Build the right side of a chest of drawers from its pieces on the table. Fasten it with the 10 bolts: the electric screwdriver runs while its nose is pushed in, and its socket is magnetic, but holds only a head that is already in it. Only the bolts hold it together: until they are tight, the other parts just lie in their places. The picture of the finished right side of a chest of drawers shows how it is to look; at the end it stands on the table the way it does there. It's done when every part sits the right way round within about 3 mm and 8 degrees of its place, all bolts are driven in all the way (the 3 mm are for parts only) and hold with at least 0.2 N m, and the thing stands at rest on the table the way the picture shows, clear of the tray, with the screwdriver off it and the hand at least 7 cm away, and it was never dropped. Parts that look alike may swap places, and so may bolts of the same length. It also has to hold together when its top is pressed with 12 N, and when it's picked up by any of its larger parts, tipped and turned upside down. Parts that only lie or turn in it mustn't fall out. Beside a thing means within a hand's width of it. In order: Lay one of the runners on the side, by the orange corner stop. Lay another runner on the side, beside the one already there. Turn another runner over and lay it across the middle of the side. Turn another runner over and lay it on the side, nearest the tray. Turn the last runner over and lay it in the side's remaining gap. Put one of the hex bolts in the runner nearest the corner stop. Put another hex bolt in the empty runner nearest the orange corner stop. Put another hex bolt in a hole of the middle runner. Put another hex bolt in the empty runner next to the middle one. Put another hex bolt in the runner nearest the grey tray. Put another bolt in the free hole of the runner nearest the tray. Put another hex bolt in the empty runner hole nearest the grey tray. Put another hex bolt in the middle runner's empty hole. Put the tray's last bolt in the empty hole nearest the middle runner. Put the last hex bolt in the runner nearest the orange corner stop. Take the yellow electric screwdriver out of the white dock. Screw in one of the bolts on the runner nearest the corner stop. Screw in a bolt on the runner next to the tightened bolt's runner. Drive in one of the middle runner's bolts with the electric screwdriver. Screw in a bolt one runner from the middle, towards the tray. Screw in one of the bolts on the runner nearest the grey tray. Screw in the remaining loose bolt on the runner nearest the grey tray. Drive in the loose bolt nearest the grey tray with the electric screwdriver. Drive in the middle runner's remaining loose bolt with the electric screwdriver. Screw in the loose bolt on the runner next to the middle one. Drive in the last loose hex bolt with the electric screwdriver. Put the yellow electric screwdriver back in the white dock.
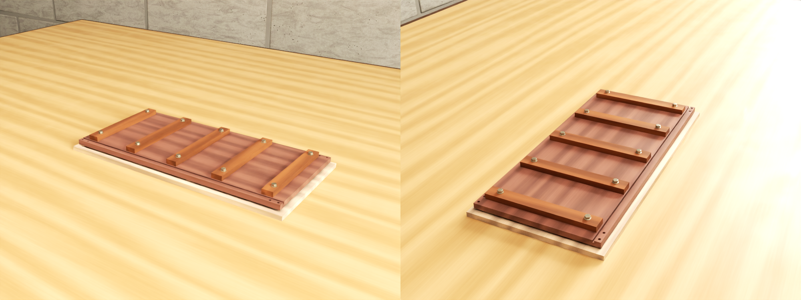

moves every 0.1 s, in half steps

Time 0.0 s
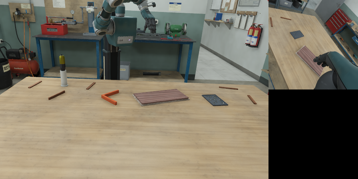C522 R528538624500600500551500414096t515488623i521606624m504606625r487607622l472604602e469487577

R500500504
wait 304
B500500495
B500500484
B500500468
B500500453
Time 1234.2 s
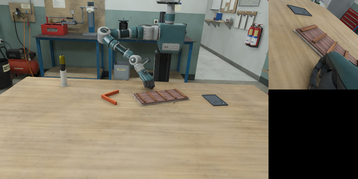C522 R531630575516599504561494421000t518539606i519552608m506544568r490541561l479541555e446551635

hold
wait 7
R502498502
R502496502m500500501
R504484500500498502500i500499499r500500501l500499501
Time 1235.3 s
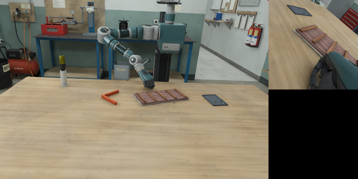C522 R531630575516599504561494421000t518539606i519552608m506544568r490541561l479541555e446551635

R512466493496496506500t499500500m500499502
R525448478489490515500
R541440461478482526500r500500501l500500501
R555442446468474536500m500500501r500500501
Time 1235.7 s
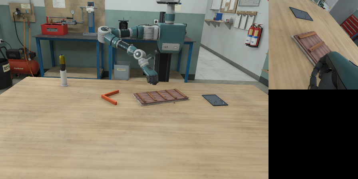C522 R536620569503600495568494427000t517539606i519552607m506543570r490541562l478540556e448549630

R560454438463472541500t501500500
R560464438461470539500r500500501l501500501
R558472438458470537500m500500501e552490414
R556478440454470535500i500499500
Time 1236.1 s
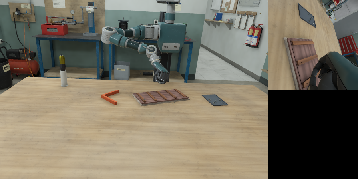C522 R546612555481592466583497444000t518539606i519552607m507543571r490541563l479540557e458547611

R558486440452472533500
R556498440452472529500e552518438
R554502436450472527500
R550510435449472523500
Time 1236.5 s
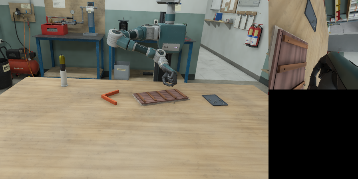C522 R557611540474570434593499463000t518539606i519552608m507543571r490541563l479540557e469550597

R550520437449472519500
R543536447455476517500
R530544468469482510500e525552488
R515538485482490505500
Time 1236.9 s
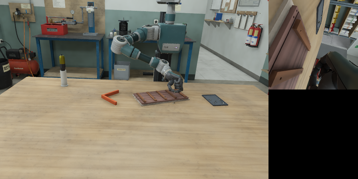C522 R565617530480548414597500477000t518539606i519552608m507543571r490541563l479540557e476559592

R506522496
hold
hold
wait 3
R502500502498500500500
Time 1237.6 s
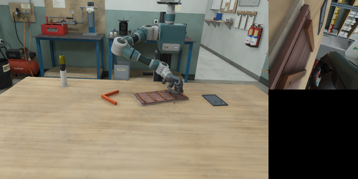C522 R565619530480546413597500478000t518539606i519552608m507543571r490541563l479540557e477562592

hold
hold
R502498502
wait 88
R502502502
R502506504
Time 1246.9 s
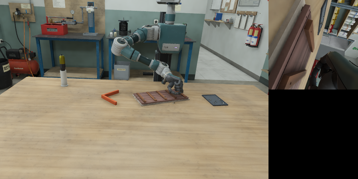C522 R565619530480545413597500478000t518539606i519552608m507543571r490541563l479540557e477562592

R502510504
R504510504
R504510504
R504508504
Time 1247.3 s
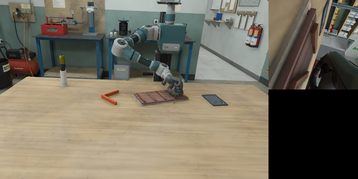C522 R566621530480545413597500478000t518539606i519552608m507543571r490541563l479540557e478564592

hold
hold
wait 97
R502500502
R502502502
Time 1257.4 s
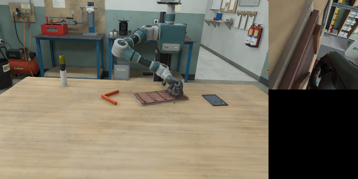C522 R566622530480545413597500478000t518539606i519552608m507543571r490541563l479540557e478565592

hold
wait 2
R500500502
hold
hold
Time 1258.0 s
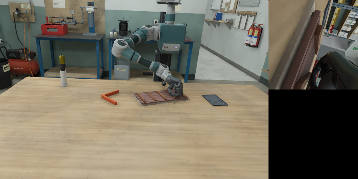C522 R566622530480545413597500478000t518538606i519552608m507543571r490541563l479540557e478565593

Rt500501500
hold
hold
hold
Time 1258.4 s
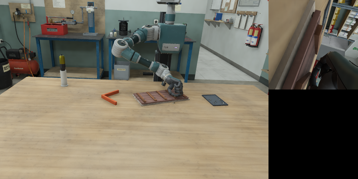C522 R566622530480545413597500478000t518539606i519552608m507543571r490541563l479540557e478565593

hold
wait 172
R502498502
R502494502
R502490502
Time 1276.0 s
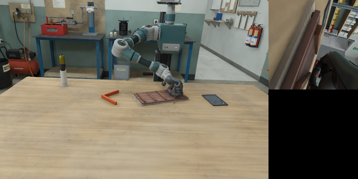C522 R566622530480545413597500478000t518539606i519552608m507543571r490541563l479540557e478565593

R502488502
R502490502
hold
hold
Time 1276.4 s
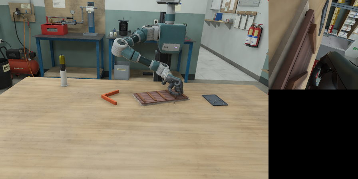C522 R566620530480545413597500478000t518539606i519552608m507543571r490541563l479540557e478564592

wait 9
R502496500
R500492502502500500500
R497480508506500498500
R487466521514502497500e480458507
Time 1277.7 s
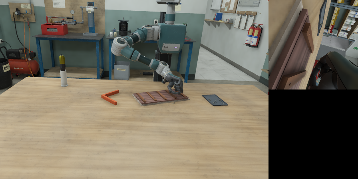C522 R565618531481548414597499478000t518539606i519552608m507543571r490541563l479540557e477562593

R472460538530504492500
R457462553543506487500
R446476566551508485500
R445486572555508484500
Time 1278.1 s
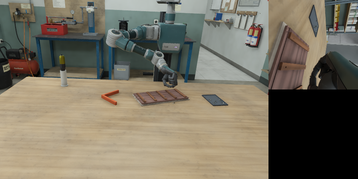C522 R558613541482569429597498474000t518539606i519552608m507543571r490541563l479540557e468550599

R445496572557508482500e448436558
R447500570555508480500
R446506568555510478500
R446516568555510478500e460476567
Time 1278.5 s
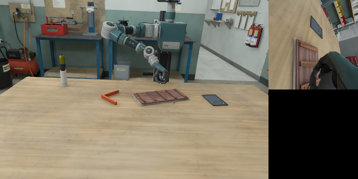C522 R545614558491593465594497467000t518539606i519552608m507543571r490541563l479540557e458539610

R444520564555510476500e457508573
R444528566553508476500e457538579
R446536564551508477500
R454548561545508479500
